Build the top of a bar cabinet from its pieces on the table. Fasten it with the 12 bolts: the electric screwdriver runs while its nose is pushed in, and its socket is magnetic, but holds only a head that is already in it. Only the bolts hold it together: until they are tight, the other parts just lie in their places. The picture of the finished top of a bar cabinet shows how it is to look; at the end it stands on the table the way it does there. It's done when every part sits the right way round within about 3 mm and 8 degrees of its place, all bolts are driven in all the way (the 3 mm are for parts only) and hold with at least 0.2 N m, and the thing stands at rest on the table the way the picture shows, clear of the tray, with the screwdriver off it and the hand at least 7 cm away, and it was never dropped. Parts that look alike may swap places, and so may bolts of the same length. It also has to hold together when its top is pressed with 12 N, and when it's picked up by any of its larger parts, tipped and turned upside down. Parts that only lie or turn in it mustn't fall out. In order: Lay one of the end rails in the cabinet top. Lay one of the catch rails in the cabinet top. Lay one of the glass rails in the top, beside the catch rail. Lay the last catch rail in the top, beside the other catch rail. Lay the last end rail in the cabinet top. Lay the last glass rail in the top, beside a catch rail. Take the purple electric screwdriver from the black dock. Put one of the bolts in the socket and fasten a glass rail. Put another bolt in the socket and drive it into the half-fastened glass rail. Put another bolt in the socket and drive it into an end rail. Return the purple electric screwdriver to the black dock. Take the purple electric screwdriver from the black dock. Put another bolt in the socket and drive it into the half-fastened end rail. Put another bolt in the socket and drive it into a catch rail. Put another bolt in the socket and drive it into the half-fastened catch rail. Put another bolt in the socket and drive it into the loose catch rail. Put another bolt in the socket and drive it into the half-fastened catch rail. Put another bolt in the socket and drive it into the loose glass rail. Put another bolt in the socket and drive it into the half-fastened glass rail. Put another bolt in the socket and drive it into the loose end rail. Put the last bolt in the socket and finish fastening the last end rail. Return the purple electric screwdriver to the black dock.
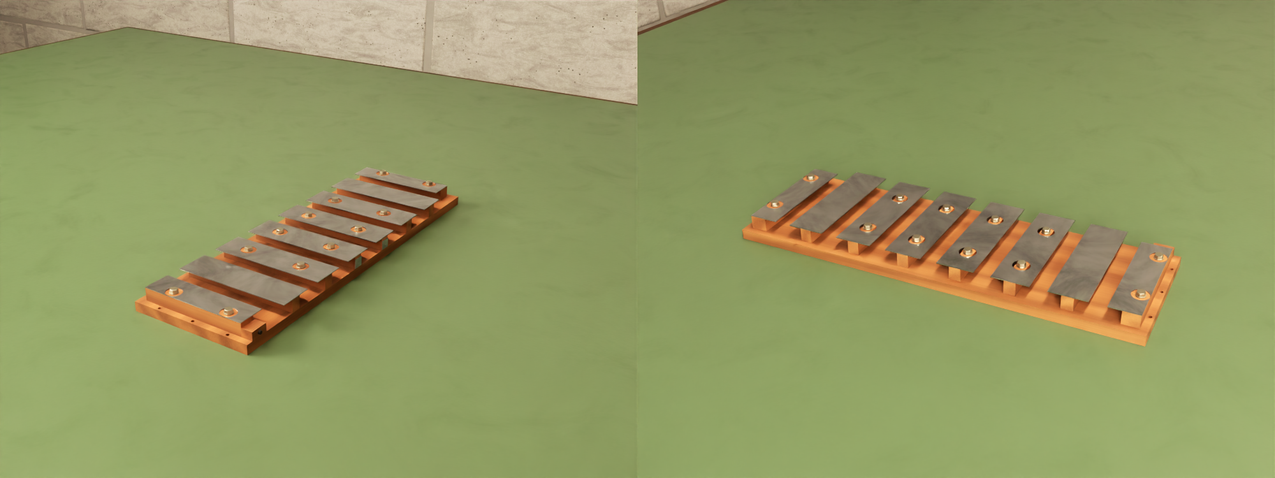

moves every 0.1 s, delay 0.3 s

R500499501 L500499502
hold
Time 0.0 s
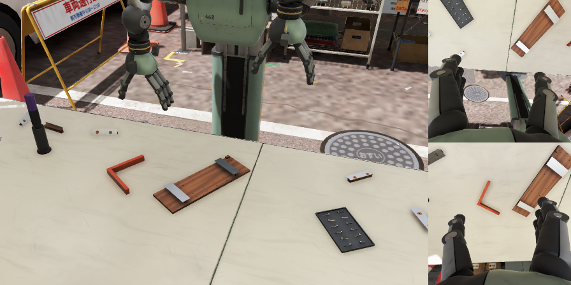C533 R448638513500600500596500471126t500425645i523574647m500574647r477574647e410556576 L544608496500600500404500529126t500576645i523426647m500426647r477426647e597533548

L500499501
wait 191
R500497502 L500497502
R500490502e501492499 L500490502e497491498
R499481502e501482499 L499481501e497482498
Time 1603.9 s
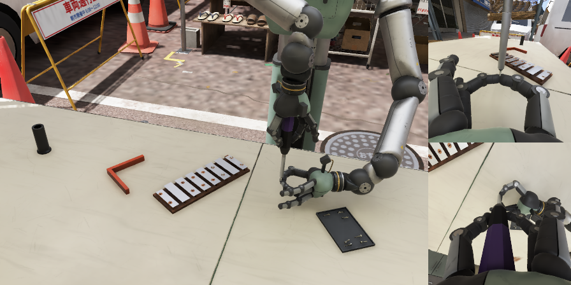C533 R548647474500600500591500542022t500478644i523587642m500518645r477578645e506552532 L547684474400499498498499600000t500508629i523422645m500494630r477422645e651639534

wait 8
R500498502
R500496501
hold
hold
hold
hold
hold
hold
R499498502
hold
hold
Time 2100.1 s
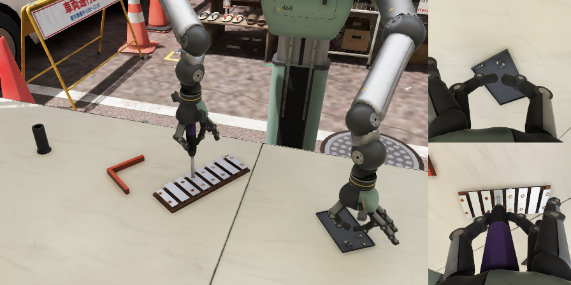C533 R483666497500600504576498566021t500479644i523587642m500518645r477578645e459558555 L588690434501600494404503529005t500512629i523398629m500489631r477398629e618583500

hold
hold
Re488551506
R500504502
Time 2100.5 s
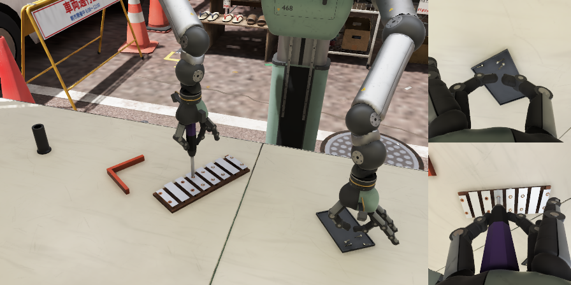C533 R483666497500600504575498566021t500479644i523587642m500518645r477578645e459558555 L588690434501600494404503529005t500512629i523398629m500489631r477398629e618583500

hold
hold
hold
hold
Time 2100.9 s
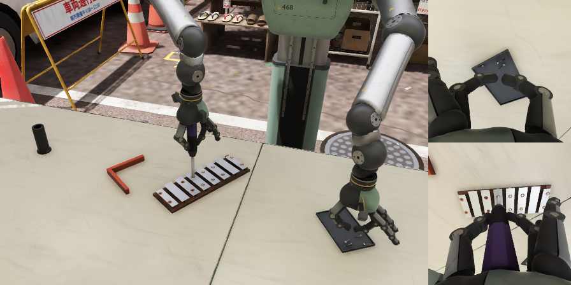C533 R483666497500600504576497565021t500479644i523587642m500518645r477578645e456569557 L588690434501600493404503529005t500512629i523398629m500489631r477398629e618583500

R501504502
hold
R500505502
hold
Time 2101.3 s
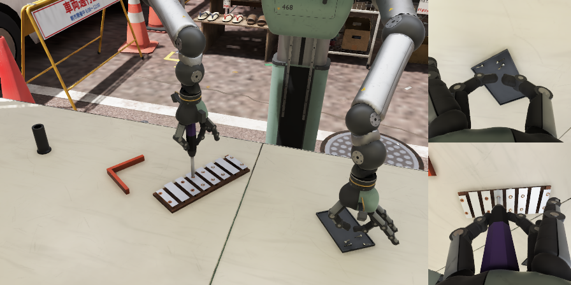C533 R483666497500600504576498566021t500479644i523587642m500518645r477578645e456570558 L588690434501600494404503529005t500512629i523398629m500489631r477398629e618583500

hold
hold
hold
hold
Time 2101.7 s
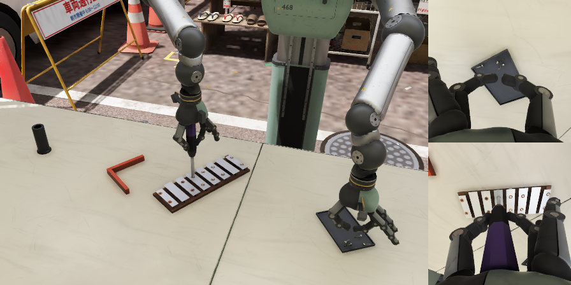C533 R483666497500600504576498565021t500479644i523587642m500518645r477578645e456571558 L588690434501600493404503529005t500512629i523398629m500489631r477398629e618583500

hold
R500505502
hold
hold
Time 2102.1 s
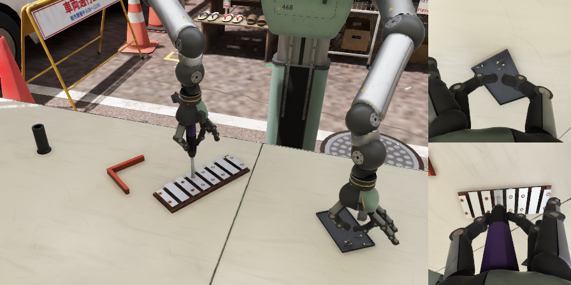C533 R483666497500600504576498566021t500479644i523587642m500518645r477578645e456571558 L588690434501600494404503529005t500512629i523398629m500489631r477398629e618583500

hold
hold
hold
hold
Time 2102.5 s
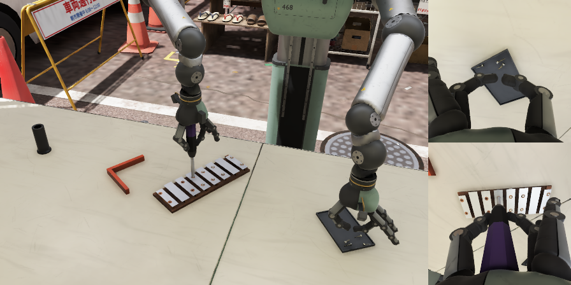C533 R483666497500600504575498566021t500479644i523587642m500518645r477578645e456571557 L588690434501600494404503529005t500512629i523398629m500489631r477398629e618583500

hold
hold
R501505502
hold
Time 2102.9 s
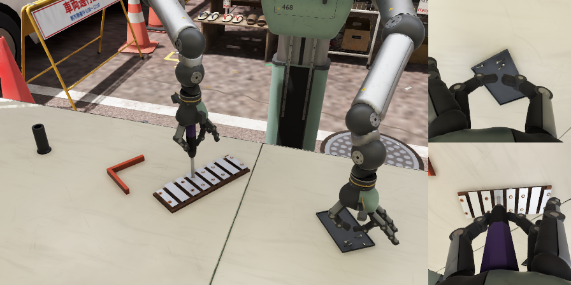C533 R483667497500600504575498566021t500479644i523587642m500518645r477578645e456571557 L588690434501600494404503529005t500512629i523398629m500489631r477398629e618583500

hold
hold
hold
R500504503
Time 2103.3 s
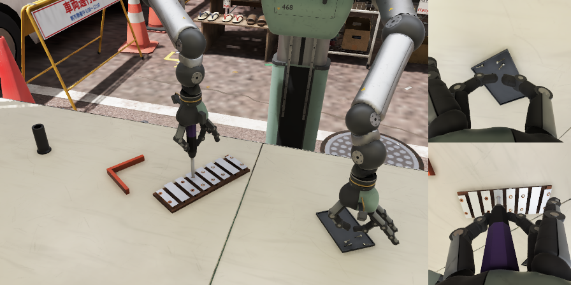C533 R483667497500600504576498566021t500479644i523587642m500518645r477578645e456571557 L588690434501600493404503529005t500512629i523398629m500489631r477398629e618583500

hold
hold
R500505502
hold
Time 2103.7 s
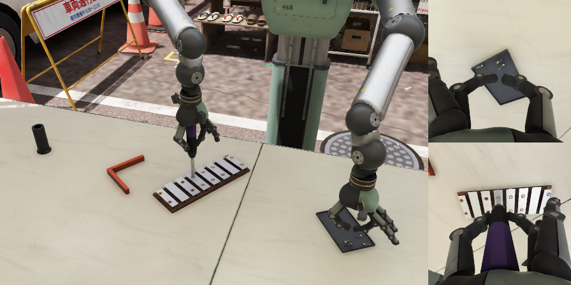C533 R483667497500600504576498566021t500479644i523587642m500518645r477578645e456571557 L588690434501600494404503529005t500512629i523398629m500489631r477398629e618583500

hold
hold
hold
hold
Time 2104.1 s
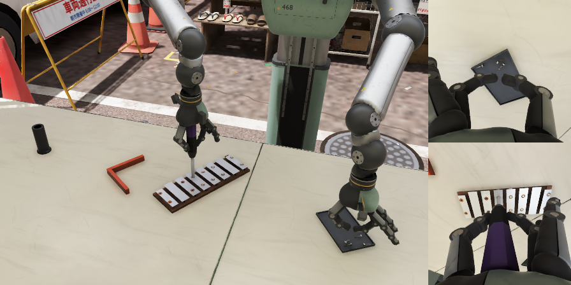C533 R483667497500600504575498566022t500479644i523587642m500518645r477578645e456571557 L588690434501600494404503529005t500512629i523398629m500489631r477398629e618583500

hold
hold
hold
hold
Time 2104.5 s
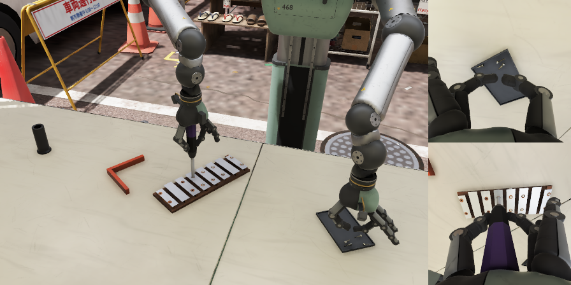C533 R483667497500600504576498566022t500479644i523587642m500518645r477578645e456571557 L588690434501600494404503529005t500512629i523398629m500489631r477398629e618583500

hold
hold
hold
hold
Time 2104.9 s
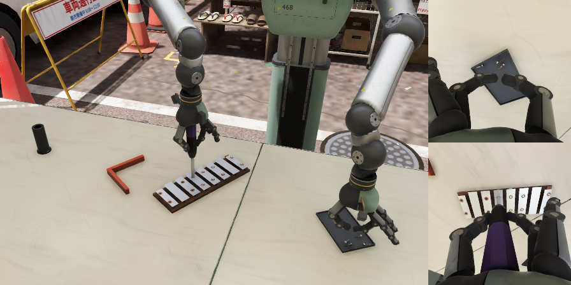C533 R483667497500600504576498565022t500479644i523587642m500518645r477578645e456571557 L588690434501600494404503529005t500512629i523398629m500489631r477398629e618583500

hold
hold
hold
hold
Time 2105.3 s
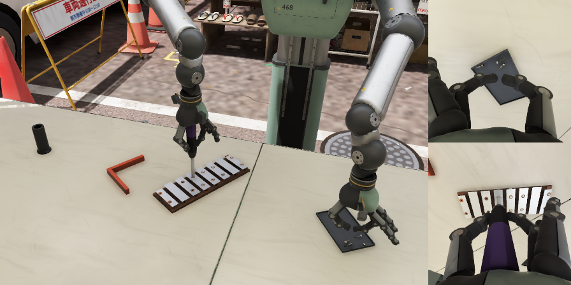C533 R483667497500600504576498565022t500479644i523587642m500518645r477578645e456571557 L588690434501600494404503529005t500512629i523398629m500489631r477398629e618583500

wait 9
R501503505498500500500
R503498511492500502500e487493515
R506497518487500504500 Le497503501
R507501522484500505500e480498529
R507503523483500506500
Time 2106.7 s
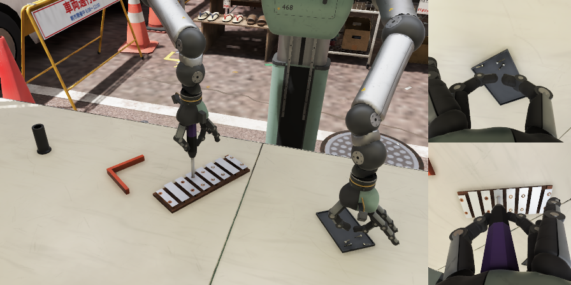C533 R483666498498600498576502565022t500479644i523587642m500518645r477578645e453569561 L588691434501600494404503529005t500512629i523398629m500489631r477398629e617583500

R508504521483500505500
R507506517486500504500
R504502511491500502500
R503499504496500501500
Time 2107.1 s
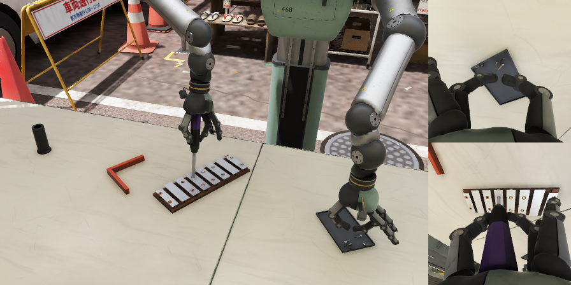C533 R486667507491596473574524562022t500478644i523587642m500518645r477578645e444570574 L588690434501600493404503529005t500512629i523398629m500489631r477398629e619583500

R502495501
R504490500
R507485498502500499500
R513482494504500499500
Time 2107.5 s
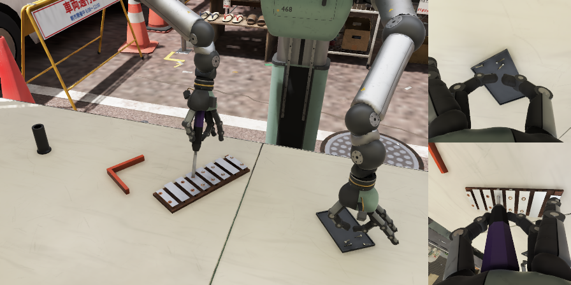C533 R487668509489593465574531560022t500478644i523587642m500518645r477578645e442572577 L588690434501600494404503529005t500512629i523398629m500489631r477398629e619583500

R519479488506500499500
R525478483508500498500e521484466
R530477479509500497500e528478462
R532477478510500497500e534472461
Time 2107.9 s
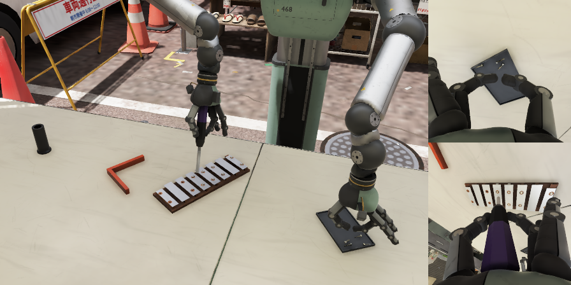C533 R492661506490595471574527561022t500478644i523587642m500518645r477578645e446568571 L588690434501600493404503529005t500512629i523398629m500489631r477398629e619583500

R532475478511500497500e539468464
R532473477510500497500e542464468
R531476479510500497500e543474470
R529478480509500497500e541483473
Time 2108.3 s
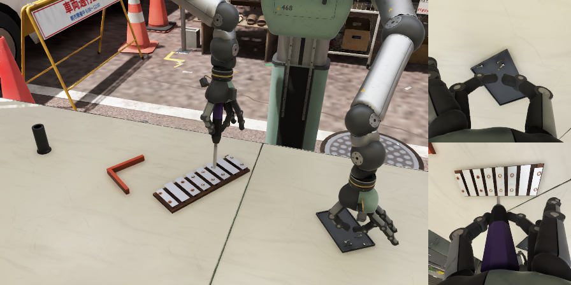C533 R503653498494598483575515564022t500478644i523587642m500518645r477578645e455560559 L588691434501600494404503529005t500512629i523398629m500489631r477398629e618583500

R526482482508500497500e541485477
R521485485506500498500
R515489490504500499500
R508493495503500499500
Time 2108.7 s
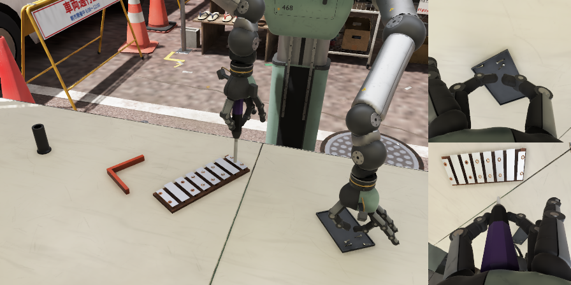C533 R517643489498600499576502565022t500478644i523587642m500518645r477578645e473547547 L588690434501600494404503529005t500512629i523398629m500489631r477398629e618583500

R503496499
hold
hold
hold
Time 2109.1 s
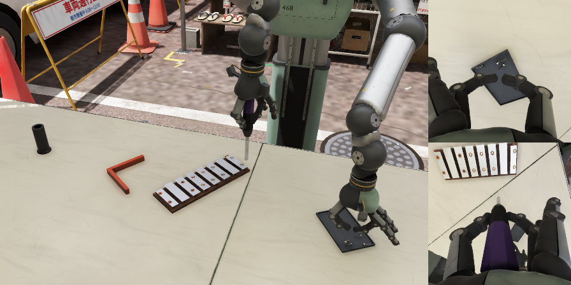C533 R523639485500600505576497565022t500478644i523587642m500518645r477578645e485544541 L588690434501600494404503529005t500512629i523398629m500489631r477398629e618583500

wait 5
R500498502
L501498502
R500497501e504504501 Le500505499
hold
Re504509502 Le503507498
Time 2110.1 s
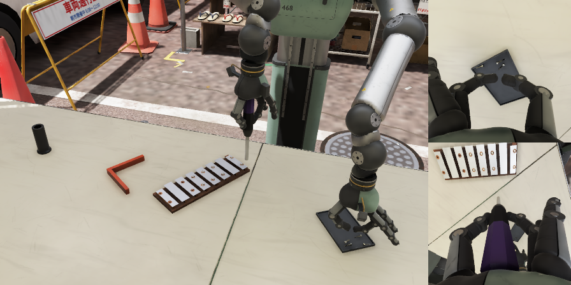C533 R523639485500600505576497565022t500478644i523587642m500518645r477578645e485544542 L588690434501600494404503529005t500512629i523398629m500489631r477398629e618583500

Re504510503 Le503507498
Re506512505 Le506511498
Re509513507 Le509513497
Re511516509 Le511516496
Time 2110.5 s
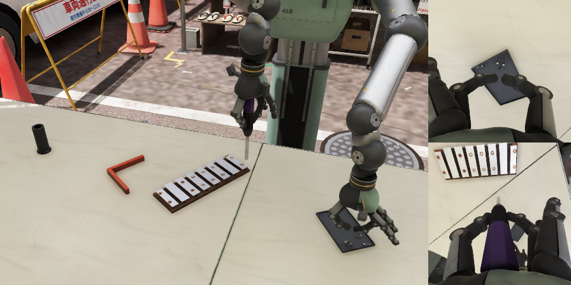C533 R523639485500600505576497565022t500478644i523587642m500518645r477578645e484547542 L588690434501600493404503529005t500512629i523398629m500489631r477398629e620583499

Re512519511 Le513518496
Re513523513 Le515521496
R500499502e515527514 Le517524496
Re516530516 Le518526496
Re517533517 Le519528496
Re518535517 Le520529496
Re519536518 Le520530496
R500500502e519537518 L501500502e520531496
Re519537518 Le521531496
Re519537518 Le521531496
Re519537518 Le521531496
Re519537518 Le521531496
Re519537518 Le521531496
Re519537518 Le521531496
Re519537518 Le521531496
Re519537518 Le521531496
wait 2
L500499503
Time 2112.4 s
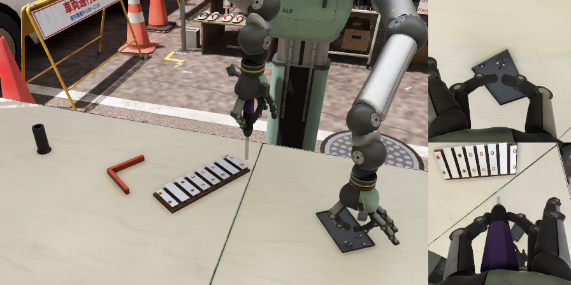C533 R523639485500600505576497565022t500478644i523587642m500518645r477578645e484547542 L588690434501600494404503529005t500512629i523398629m500489631r477398629e620583499

hold
L501498502
hold
hold
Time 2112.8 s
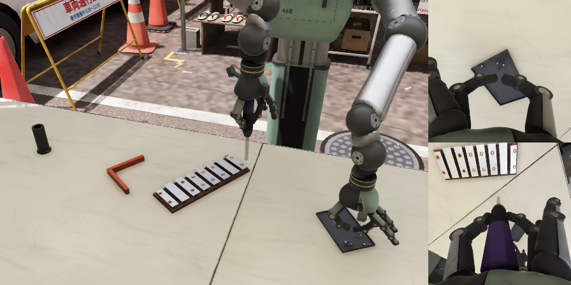C533 R523640485500600505576497565022t500478644i523587642m500518645r477578645e484548542 L588691434501600494404503529005t500512629i523398629m500489631r477398629e620583499

hold
Rm500465480
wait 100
R500502501 L501498502
R500507501e502510498 Le499505500
R500511502
R500513502e502517499 Le501507499
R500513501e503519499 Le502508499
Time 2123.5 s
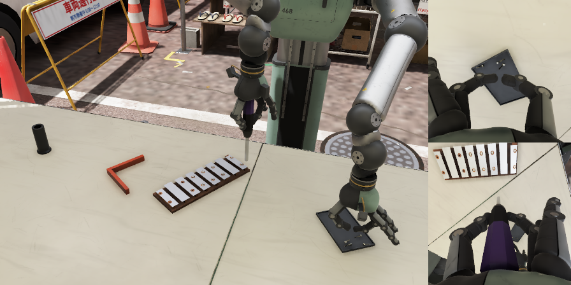C533 R523641485500600505576497565022t500478644i523587642m500518645r477578645e484549541 L588690434501600493404503529005t500512629i523398629m500489631r477398629e620583499

R500514502e504519501 Le503511498
R500511501e505515503 L500500503e505512498
R501507501e506511504 Le505513498
R500502502e507507505 Le505512498
